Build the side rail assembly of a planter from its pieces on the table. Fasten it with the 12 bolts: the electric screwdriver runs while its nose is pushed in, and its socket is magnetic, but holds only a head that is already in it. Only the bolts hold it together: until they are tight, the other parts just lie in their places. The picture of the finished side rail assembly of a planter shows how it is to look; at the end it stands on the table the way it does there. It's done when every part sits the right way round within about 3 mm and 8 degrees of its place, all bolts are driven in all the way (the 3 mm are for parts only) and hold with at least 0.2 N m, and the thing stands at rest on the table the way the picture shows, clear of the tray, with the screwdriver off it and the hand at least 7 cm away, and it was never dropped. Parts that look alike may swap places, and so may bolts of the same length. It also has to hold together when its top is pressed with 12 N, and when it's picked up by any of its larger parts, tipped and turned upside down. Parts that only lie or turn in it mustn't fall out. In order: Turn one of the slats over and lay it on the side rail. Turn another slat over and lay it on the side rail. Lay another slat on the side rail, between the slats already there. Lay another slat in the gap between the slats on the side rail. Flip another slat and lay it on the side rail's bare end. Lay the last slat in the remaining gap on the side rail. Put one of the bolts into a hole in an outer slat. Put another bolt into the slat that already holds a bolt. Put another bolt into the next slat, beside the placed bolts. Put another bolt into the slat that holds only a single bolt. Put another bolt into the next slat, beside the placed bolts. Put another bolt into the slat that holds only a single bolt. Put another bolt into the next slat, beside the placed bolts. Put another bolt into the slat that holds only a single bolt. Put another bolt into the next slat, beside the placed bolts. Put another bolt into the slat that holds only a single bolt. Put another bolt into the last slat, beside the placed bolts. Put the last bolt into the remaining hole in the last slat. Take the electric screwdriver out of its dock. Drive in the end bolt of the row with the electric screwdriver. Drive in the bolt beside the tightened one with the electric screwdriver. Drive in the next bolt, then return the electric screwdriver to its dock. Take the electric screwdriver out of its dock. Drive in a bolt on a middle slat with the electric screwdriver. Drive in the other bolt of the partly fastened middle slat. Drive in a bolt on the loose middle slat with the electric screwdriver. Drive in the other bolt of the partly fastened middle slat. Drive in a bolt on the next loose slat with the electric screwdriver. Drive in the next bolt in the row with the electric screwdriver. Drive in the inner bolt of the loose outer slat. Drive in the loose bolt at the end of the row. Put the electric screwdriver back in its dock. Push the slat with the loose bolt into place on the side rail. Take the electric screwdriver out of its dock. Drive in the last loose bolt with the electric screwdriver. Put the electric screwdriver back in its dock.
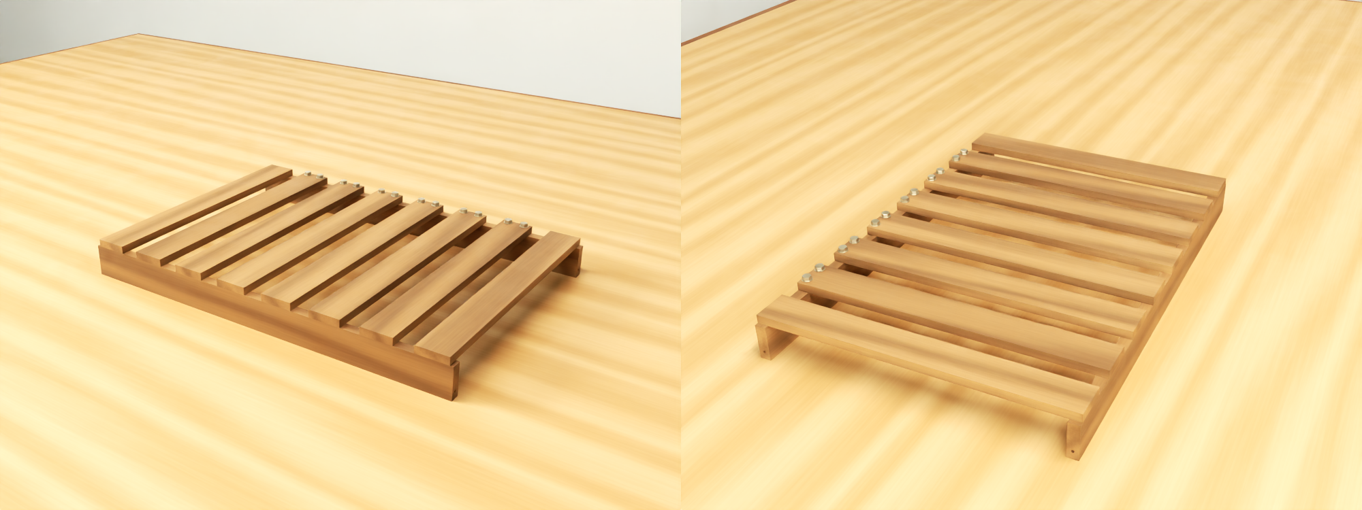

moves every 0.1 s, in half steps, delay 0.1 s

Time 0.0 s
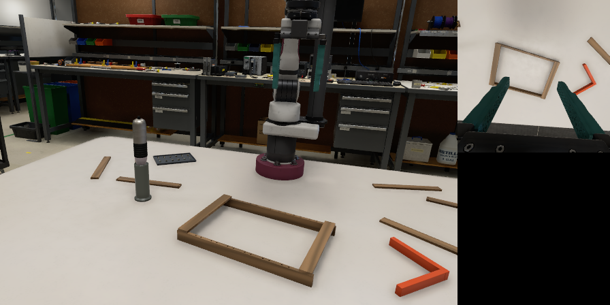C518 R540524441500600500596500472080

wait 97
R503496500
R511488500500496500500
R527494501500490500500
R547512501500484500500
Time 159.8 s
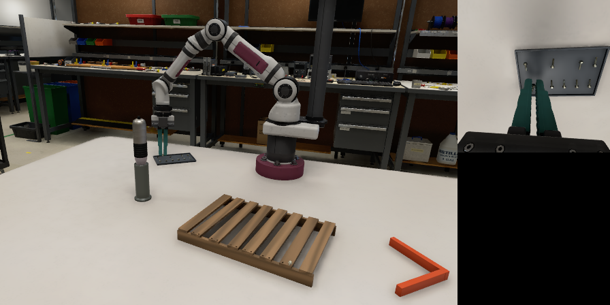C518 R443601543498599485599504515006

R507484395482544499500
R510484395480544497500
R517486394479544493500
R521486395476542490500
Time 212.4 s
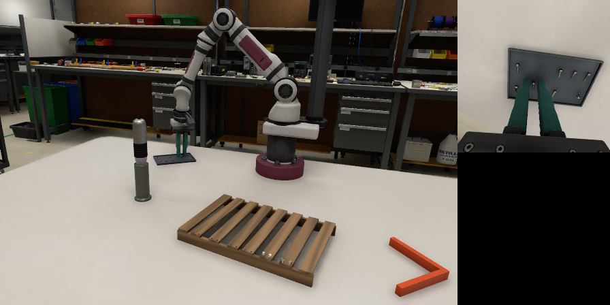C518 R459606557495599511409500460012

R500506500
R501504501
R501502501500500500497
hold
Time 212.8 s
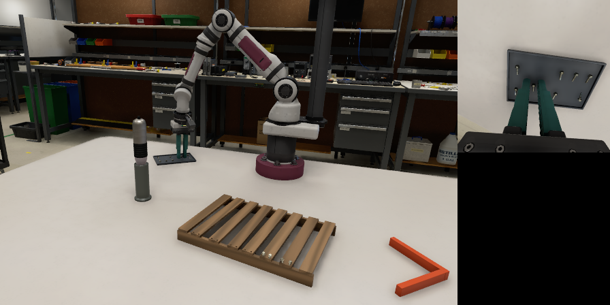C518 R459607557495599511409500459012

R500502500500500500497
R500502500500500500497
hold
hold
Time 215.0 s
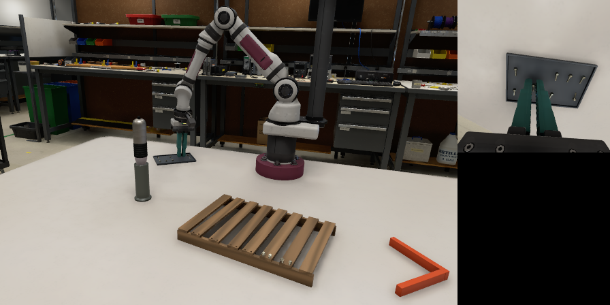C518 R459603551492599508409496459006

R494482405479492513500
R496486398475492512500
R497486397473492510500
R500486394473492507500
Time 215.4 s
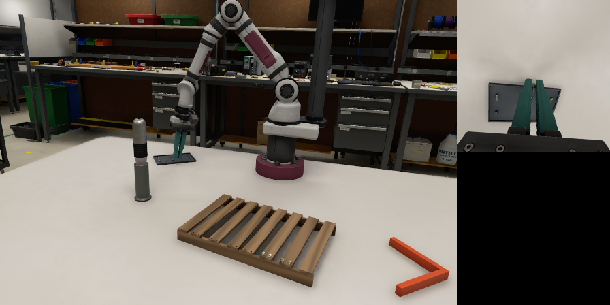C518 R458599531483598492412481456006

R503486391472492506500
R505486391470492502500
R512488389470492499500
R520488391470492499500
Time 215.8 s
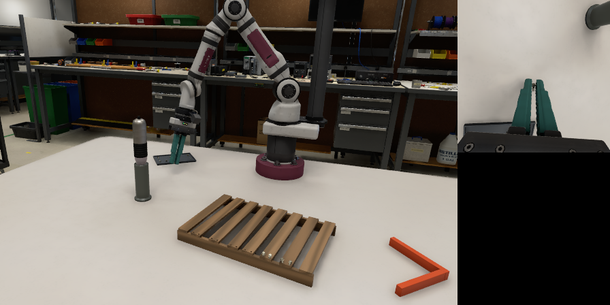C518 R459597507481594472415470456006

R524486392470492496500
R525486394472490495500
R522488396472490492500
R522490399472490489500
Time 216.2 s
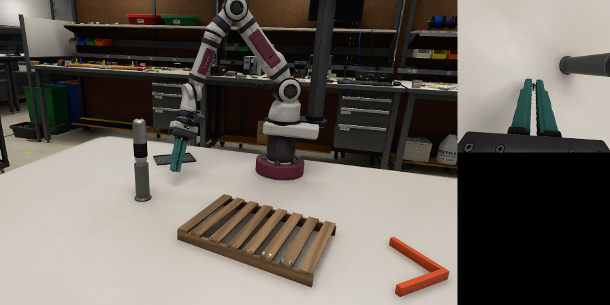C518 R465594481487586451417464458006

R530492401473490488500
R537494399474490486500
R538498398476488485500
R538500398477488483500
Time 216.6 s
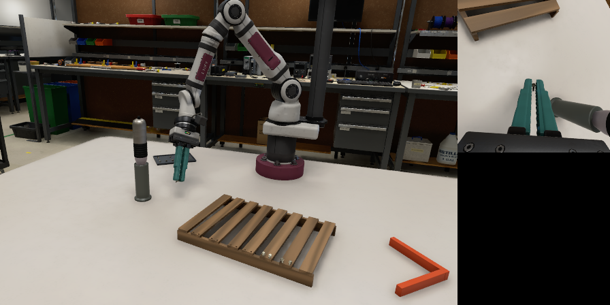C518 R471593462498579438417465458006

R542498399477488481500
R545494402478488479500
R549492403481488479500
R554492407483486478500
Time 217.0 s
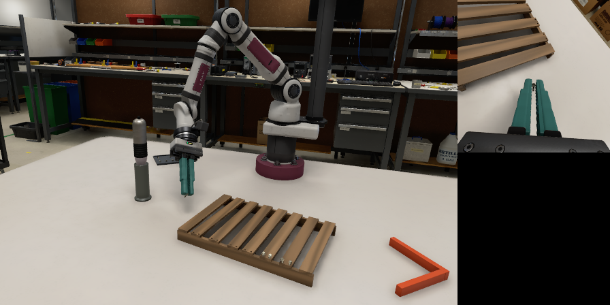C518 R481593440515568428416471455006

R552494414483486475500
R555496417484486473500
R562500416487486473500
R567502414490484473500
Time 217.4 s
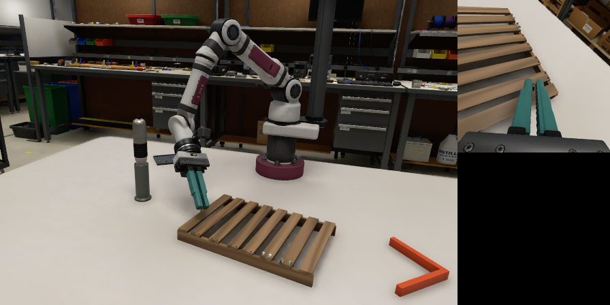C518 R493592421534556424416482449006

R568502418490484473500
R567504425491486472500
R564504434494486475500
R556506445495486479500
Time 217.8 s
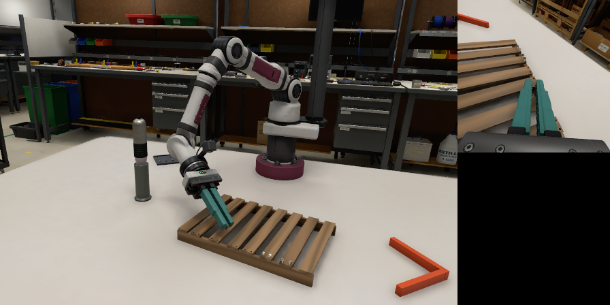C518 R508593403553543427421495439006

R543508458495490482500
R532510470498494487500
R520514483498496493500
R508514494
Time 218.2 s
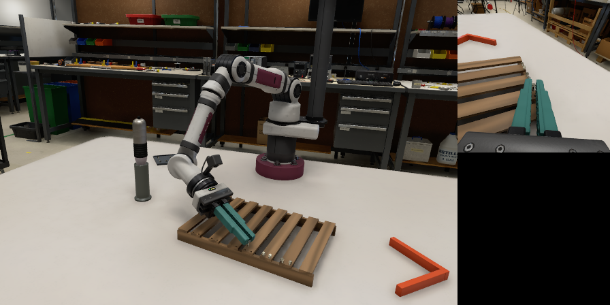C518 R517596395563535431425503433006

hold
hold
hold
hold
hold
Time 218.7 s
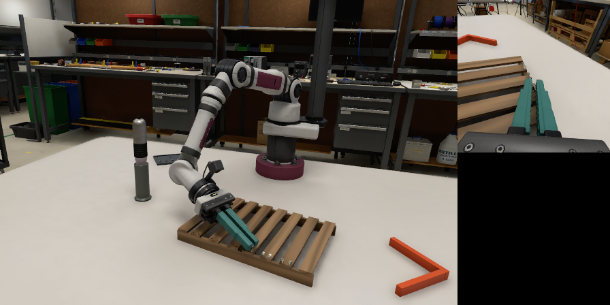C518 R517597395563534431425503434006

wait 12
R500502500
R499504499
hold
R500504500
hold
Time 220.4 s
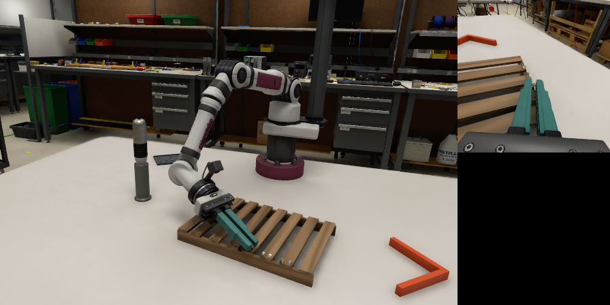C518 R517597395563534431425503433006

hold
hold
hold
hold
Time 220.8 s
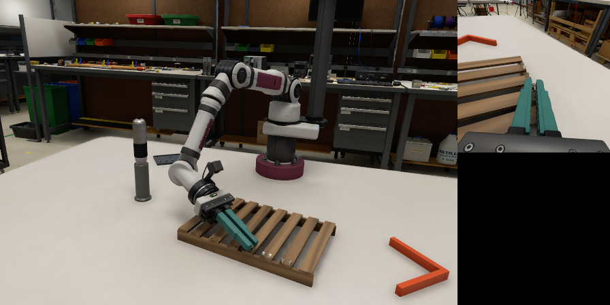C518 R517597395563534431425503434006

hold
R500502500
R500498500
R500496500
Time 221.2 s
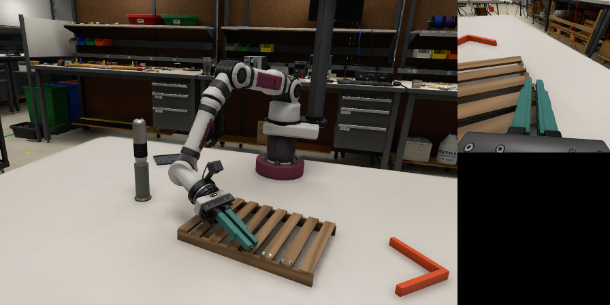C518 R517597395563534431425503433006

R500498500
R501504501
R501506501
R500506500
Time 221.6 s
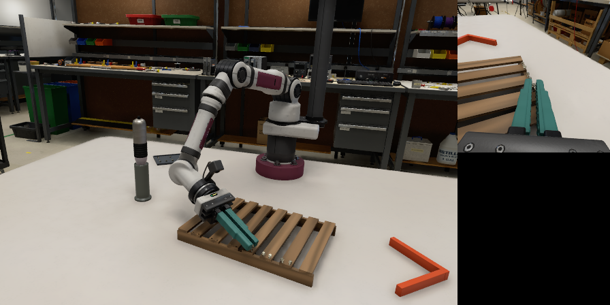C518 R517597395563534431425503434006

hold
hold
hold
hold
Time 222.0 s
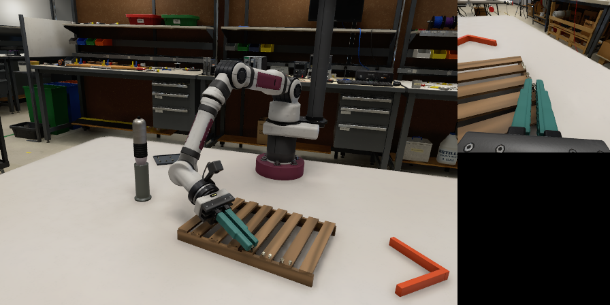C518 R517597395563534430425503434006

hold
hold
hold
hold
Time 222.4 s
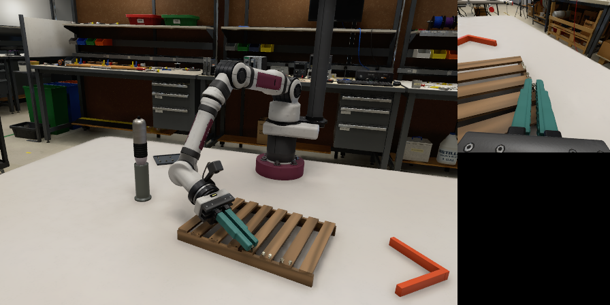C518 R517597395563534430425503434006

hold
R501502501
R501498501
R501496501
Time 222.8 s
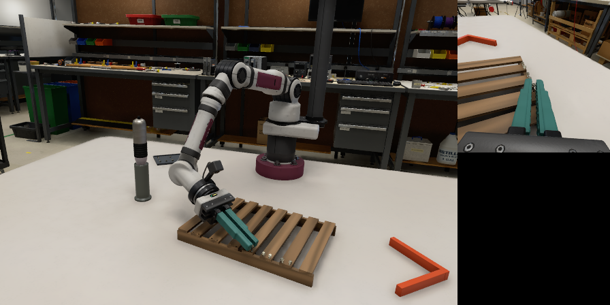C518 R517597395563534431425503434006

R501498501
R500504503
R499508501
hold
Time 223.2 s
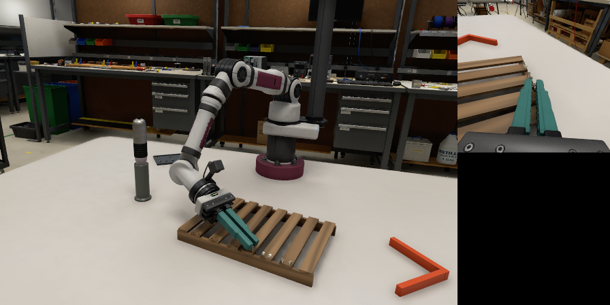C518 R517597395563534431425503434006

hold
hold
hold
hold
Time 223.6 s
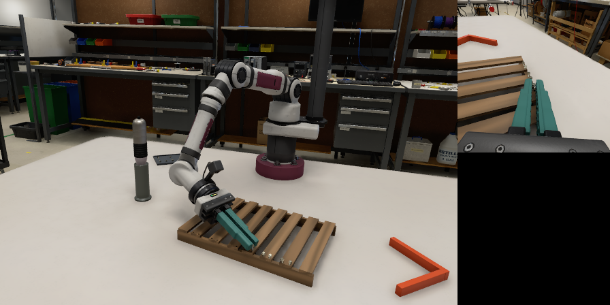C518 R517597395564534431425503433006

hold
hold
hold
hold
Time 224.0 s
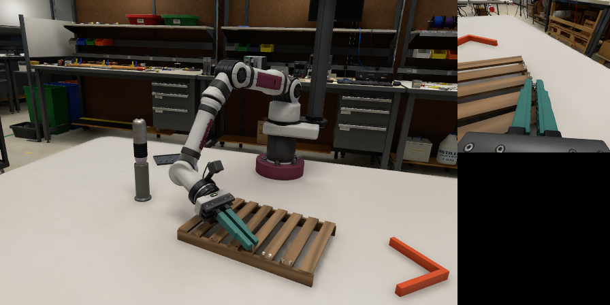C518 R517597395564534431425503433006

hold
R499502499
R499500499
R497498497
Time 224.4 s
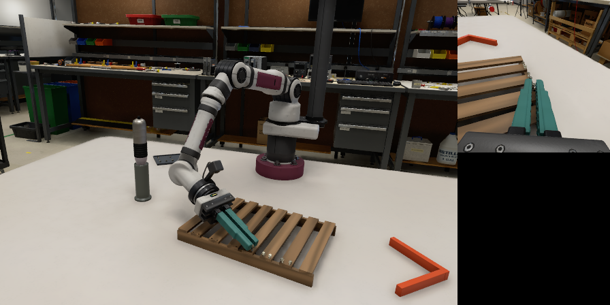C518 R517597395563534431425503433006

R496498499
R496502499
R499504499
R500504500
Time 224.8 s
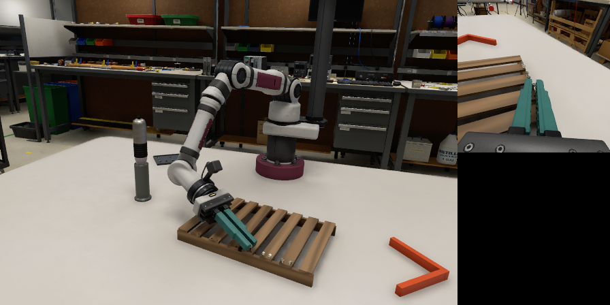C518 R516597395563534431425503433006

R500504500
hold
hold
hold
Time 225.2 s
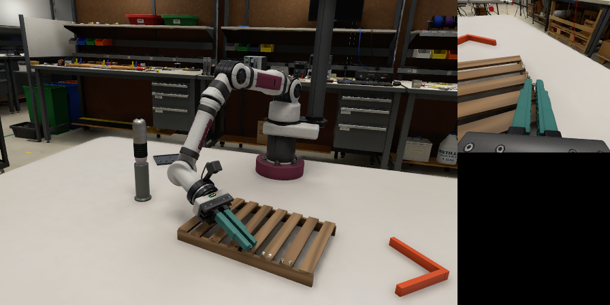C518 R516597395563534431425503433006

hold
hold
hold
hold
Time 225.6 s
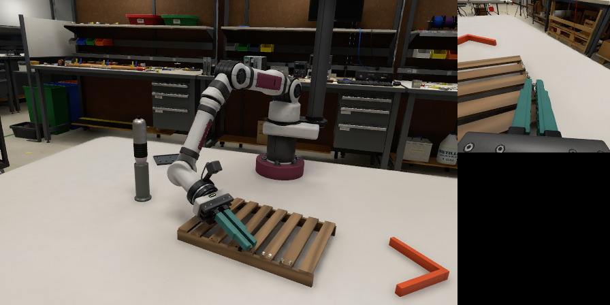C518 R516597395563534431425503433006

R500502500
R503498500
R503496500
R501496499
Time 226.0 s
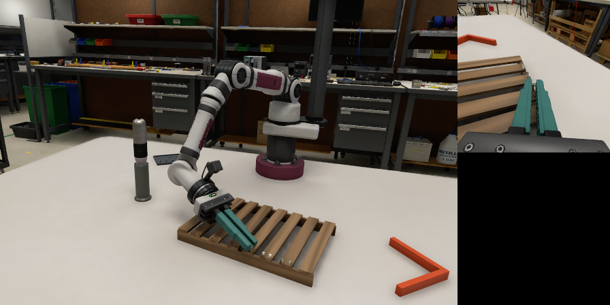C518 R517597395563534431425503434006

hold
R500498500
hold
hold
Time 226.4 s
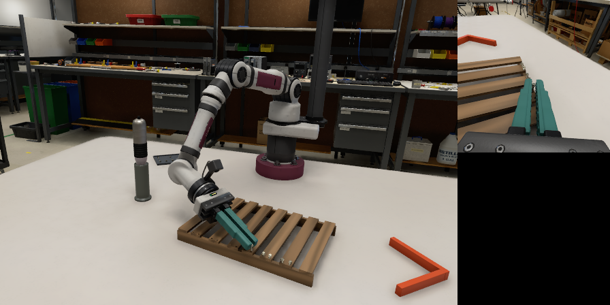C518 R517596394563534431425503434006

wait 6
R499502499
R499504499
R499506499
R499506499
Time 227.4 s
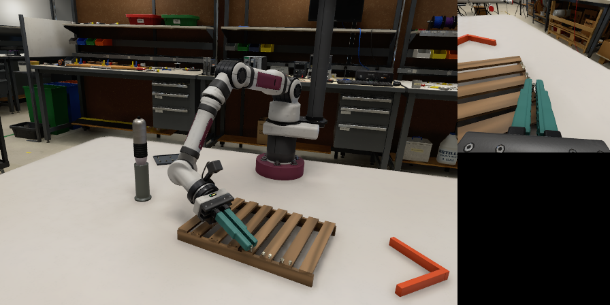C518 R516597394563534431425503433006

hold
hold
hold
hold
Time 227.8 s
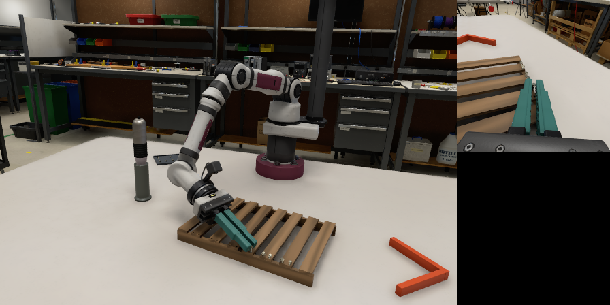C518 R516597394564534431425503433006

hold
hold
hold
hold
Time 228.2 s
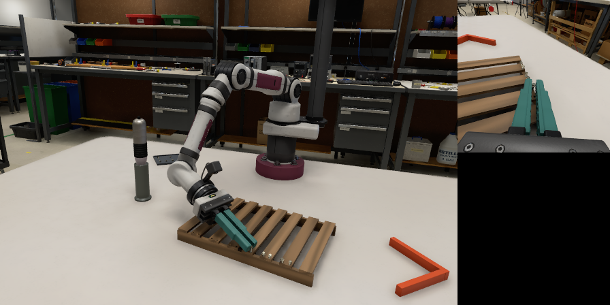C518 R516597394564534431425503433006

hold
R500504500
R500506500
hold
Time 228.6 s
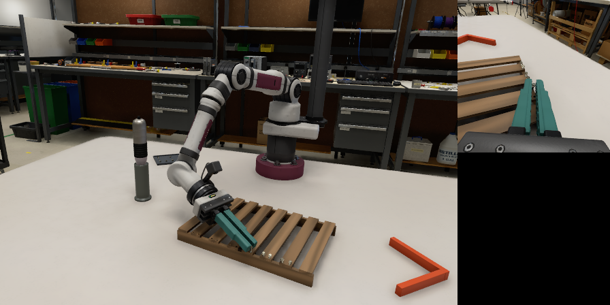C518 R516597394563534431425503433006

hold
hold
hold
hold
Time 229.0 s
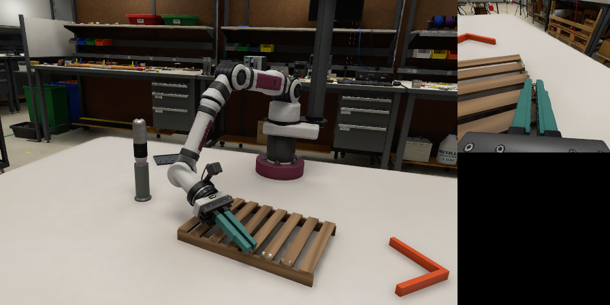C518 R516598394563534431425503433006

hold
hold
hold
hold
